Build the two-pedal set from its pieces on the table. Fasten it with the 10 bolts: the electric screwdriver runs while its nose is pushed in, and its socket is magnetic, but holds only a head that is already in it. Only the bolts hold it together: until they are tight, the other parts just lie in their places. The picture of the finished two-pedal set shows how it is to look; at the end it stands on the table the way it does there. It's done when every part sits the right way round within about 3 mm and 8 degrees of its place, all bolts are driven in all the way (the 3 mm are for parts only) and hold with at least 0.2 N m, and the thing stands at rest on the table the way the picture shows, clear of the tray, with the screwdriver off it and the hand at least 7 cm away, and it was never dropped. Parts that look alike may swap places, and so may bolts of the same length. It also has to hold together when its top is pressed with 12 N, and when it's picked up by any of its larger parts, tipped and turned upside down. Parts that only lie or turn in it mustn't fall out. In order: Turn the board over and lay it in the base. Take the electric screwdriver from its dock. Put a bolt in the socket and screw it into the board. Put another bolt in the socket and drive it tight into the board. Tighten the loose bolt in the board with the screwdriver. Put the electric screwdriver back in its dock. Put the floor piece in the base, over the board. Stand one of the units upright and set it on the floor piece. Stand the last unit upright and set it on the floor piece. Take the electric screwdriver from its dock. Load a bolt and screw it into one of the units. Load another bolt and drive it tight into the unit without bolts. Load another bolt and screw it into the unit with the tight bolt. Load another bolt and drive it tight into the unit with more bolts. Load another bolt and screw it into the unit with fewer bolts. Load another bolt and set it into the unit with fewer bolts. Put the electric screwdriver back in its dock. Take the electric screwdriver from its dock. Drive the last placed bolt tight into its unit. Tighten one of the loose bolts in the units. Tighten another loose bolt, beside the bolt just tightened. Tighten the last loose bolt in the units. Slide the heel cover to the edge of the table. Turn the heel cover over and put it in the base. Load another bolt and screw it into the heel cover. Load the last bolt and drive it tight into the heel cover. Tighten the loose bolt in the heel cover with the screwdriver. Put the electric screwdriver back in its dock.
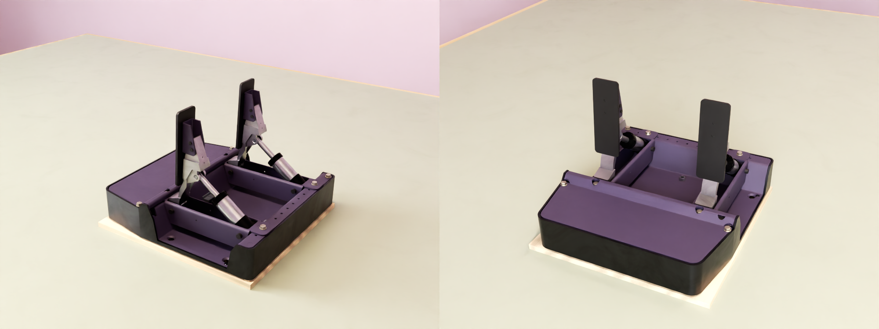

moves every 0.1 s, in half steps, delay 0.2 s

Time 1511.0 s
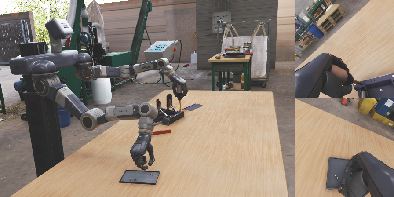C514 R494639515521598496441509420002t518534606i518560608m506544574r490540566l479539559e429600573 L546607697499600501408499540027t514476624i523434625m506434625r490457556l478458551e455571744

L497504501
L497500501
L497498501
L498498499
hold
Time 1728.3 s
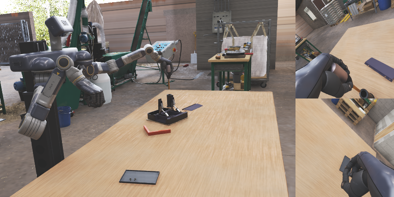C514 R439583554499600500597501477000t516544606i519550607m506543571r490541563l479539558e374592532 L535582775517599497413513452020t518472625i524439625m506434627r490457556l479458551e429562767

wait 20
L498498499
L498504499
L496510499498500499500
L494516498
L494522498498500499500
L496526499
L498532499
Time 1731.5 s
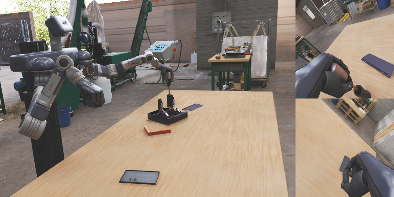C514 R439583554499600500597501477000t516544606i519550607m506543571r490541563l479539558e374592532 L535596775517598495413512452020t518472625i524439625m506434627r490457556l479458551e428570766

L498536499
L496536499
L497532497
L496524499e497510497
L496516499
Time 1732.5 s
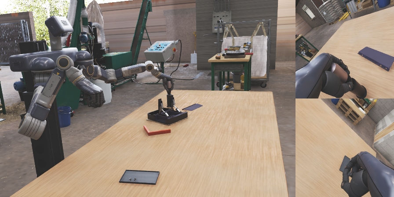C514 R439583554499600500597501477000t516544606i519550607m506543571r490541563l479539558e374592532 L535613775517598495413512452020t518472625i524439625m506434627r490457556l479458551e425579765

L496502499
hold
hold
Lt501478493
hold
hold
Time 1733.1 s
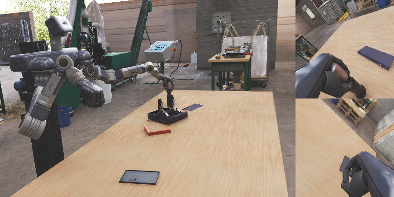C514 R439583554499600500597501477000t516544606i519550607m506543571r490541563l479539558e374592532 L535614775517598495413513452020t518472625i524439625m506434627r490457556l479458551e425580765

hold
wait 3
L499496497
L499498497
L498502499t500480494m500513495
Lt500491498i500503499m500506498
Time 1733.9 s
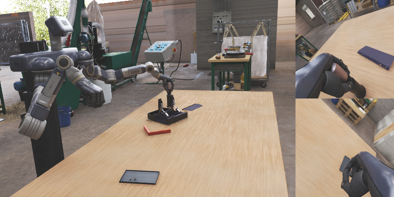C514 R439583554499600500597501477000t516544606i519550607m506543571r490541563l479539558e374592532 L535615774517598495413512452020t518472625i524439625m506434627r490457556l479458551e425580765

Lt500501500i500499500m500499500
L496498499t500502500i500498500m500498500
Lt500503500i500497500m500497500
Lt500503500i500496500m500497500
R498500499 Lt499508500i500489500m500492499r500501502l500502502
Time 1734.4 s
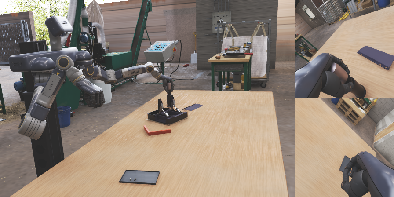C514 R439583554499600500597501477000t516544606i519550607m506543571r490541563l479539558e374592532 L535615774517598495413513452025t519474625i524437625m506431627r490457556l479458551e425581765

Lt498513499i500484500m500488498r500502506l500502505
Lt497511499r500501505l500501504
Lt498506500m500495499r500501503l500501503
Lr500500502l500501504
Lt499500500r500500502l500501504
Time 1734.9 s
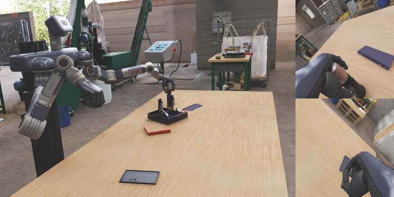C514 R439583554499600500597501477000t516544606i519550607m506543571r490541563l479539558e374592532 L535615774517598495413512452051t516486624i524421625m506419625r490459561l479460555e425580765

Lt499501500i500499500r500500503
Li500498500m500499500r500500503
Lr500500504
L498480499t500501500r500501504
L497454501r500501504e504474508
L498434499r500501500
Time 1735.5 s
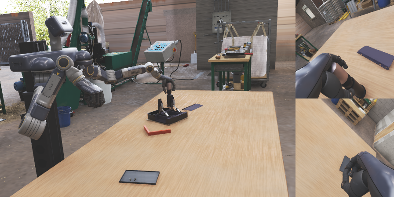C514 R439583554499600500597501477000t516544606i519550607m506543571r490541563l479539558e374592532 L534615774517598495413512452055t515488624i524418625m506418625r490459566l478461559e425580765

L498430499
L499430497
L499432497
L500438500503500510500e522448499
L499448504505500521500
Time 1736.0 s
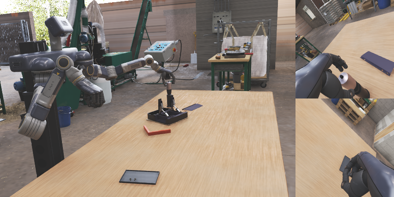C514 R439583554499600500597501477000t516544606i519550607m506543571r490541563l479539558e374592532 L534600775517598495413513451055t515488624i524418625m506418625r490460567l478461559e427573766

L498460506507500523500
L497472501506500519500
L497484501504500512500
L497492501
hold
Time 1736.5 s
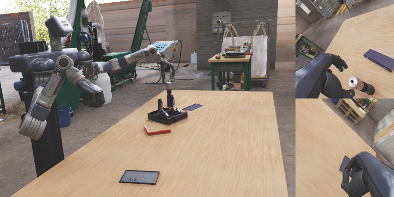C514 R439583554499600500597501477000t516544606i519550607m506543571r490541563l479539558e374592532 L534587775501600500412501452055t515488624i524418625m506418625r490460567l478461559e436559763

hold
hold
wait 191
L498508499
L497520501
L496536501502500501500
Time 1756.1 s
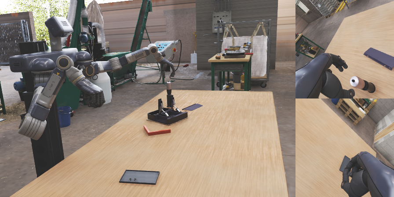C514 R439583554499600500597501477000t516544606i519550607m506543571r490541563l479539558e374592532 L534587776500600500412500452055t515488624i524418625m506418625r490460567l478461559e436559763

L496548499
L498554499
L497556501e494524500
L497556501
L498556499
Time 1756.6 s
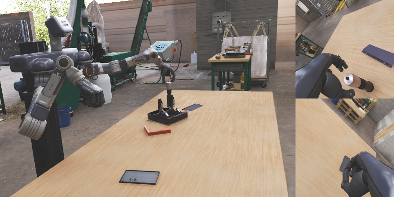C514 R439583554499600500597501477000t516544606i519550607m506543571r490541563l479539558e374592532 L534599776499600501412500452055t515488624i524418625m506418625r490460567l478461559e434566764

L496554499502500501500
L496548499t500498500i500502500m500501500
L498538499t500496500r500500499
L498526499t500491499i499504500m500504499r500500498l501499499
L500514500t501486499i499507500m500507499r500500497l501499497
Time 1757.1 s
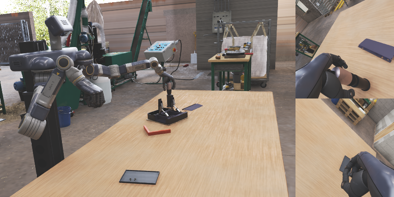C514 R439583554499600500597501477000t516544606i519550607m506543571r490541563l479539558e373592532 L534612776499600502412500452055t515488624i524418625m506418625r490460567l478461559e433572763

L498508499t500501500i500501500m500501500r500500499l501500500
L498504499r500500501l500500502
L498500499l500500502
Ll500500501
hold
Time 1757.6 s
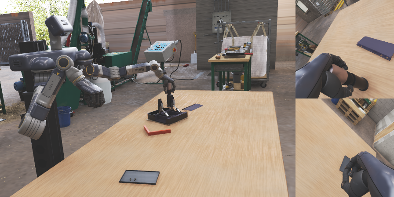C514 R439583554499600500597501477000t516544606i519550607m506543571r490541563l479539558e373592532 L534617776499600502412500452045t515482624i524422625m506422625r490460565l479461558e433574763

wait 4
Lt500499500
Lt500493500i500503500m500502500r500499499
Lt501486498i499506499m500506499r500500497l500500498
Lt501480496i499510499m500509498l500500497
Lt501483496i499510499m500510498r500500497l501500497
Lt499507501i501498501m500499501r500500502l500500502
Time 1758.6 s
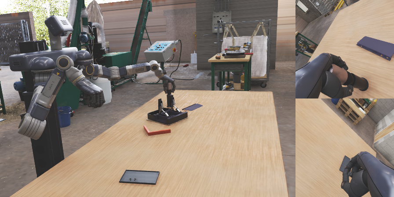C514 R439583554499600500597501477000t516544606i519550607m506543571r490541563l479539558e373592532 L534617776499600502412500452037t515477624i523425625m506424624r490460564l479461558e433574762

L499498502t499506501i501497501m500499502
Lt500498500i500501500m500499501l500500502
Lt501487498i499507499m500505499r500499498l500500498
Lt502479495i499510498m500508497r500500497
Li499508499m500508498l501500497
